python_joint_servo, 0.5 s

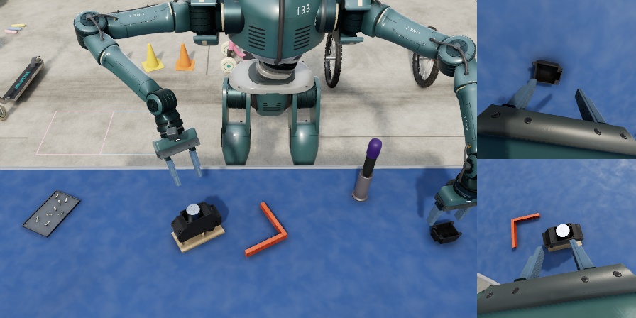R joints 101 72 -118 121 -114 40 30, 474 -252 183, 51 30 -80, 50 -87 0, 51. L joints 91 47 -125 54 -63 65 13, 539 443 86, -2 -8 -100, 23 -97 7, 77. Torso joints 412. Base. Camera 1232 -108 1035, -69 -1 -72, 0 100 -1
right.servo_j([1.762, 1.249, -2.062, 2.105, -1.995, 0.690, 0.529])
right.gripper.move(0.051)
left.servo_j([1.589, 0.829, -2.174, 0.946, -1.097, 1.131, 0.219])
left.gripper.move(0.077)
torso.move(0.412)
base.move(0.000, 0.000, 0.000)

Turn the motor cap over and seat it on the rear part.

right.servo_j([1.760, 1.249, -2.062, 2.104, -1.995, 0.689, 0.529])
left.servo_j([1.524, 0.791, -2.198, 0.884, -1.146, 1.057, 0.228])
